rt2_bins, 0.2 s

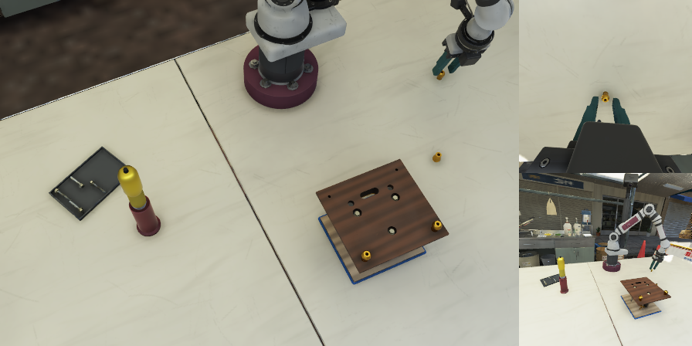R 161 337 38, -25 6 -97, -25 -97 0, 26. Camera 719 -395 1005, -45 21 -87, 43 90 0

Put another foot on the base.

0 127 128 124 128 128 128 172
